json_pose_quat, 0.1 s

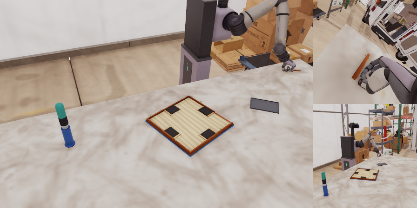R 368 -357 -2, 6 11 -99, 90 -43 0, 0, tips 15 34 91, 16 45 91, 6 37 57, -8 35 50. Base. Camera -943 -1497 914, 27 74 -61, 94 -34 0
{"arm": {"position": [0.368, -0.357, -0.002], "rotation": [0.030, -0.845, -0.531, -0.052], "gripper": 0.000, "thumb": [0.015, 0.034, 0.091], "index": [0.016, 0.045, 0.091], "middle": [0.006, 0.037, 0.057], "ring": [-0.008, 0.035, 0.050]}, "base": [0.000, 0.000, 0.000]}

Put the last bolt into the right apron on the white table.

{"arm": {"position": [0.369, -0.355, -0.001], "thumb": [0.015, 0.035, 0.090], "index": [0.016, 0.042, 0.089]}}
